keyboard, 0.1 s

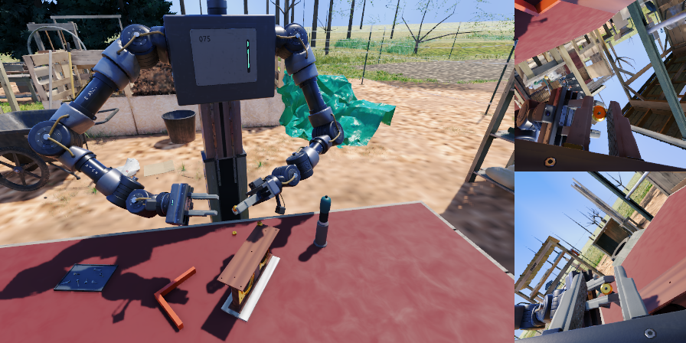R -129 407 558, 98 -8 -16, -7 66 -75, 32. L -62 439 579, -71 10 -70, 49 -65 -58, 17. Base. Camera 665, -1 48 88, 100 2 0

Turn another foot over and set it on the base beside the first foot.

R> a8 w1 i8 q1 z12 L> d9 f3 w2 k3 q1 l7 x17
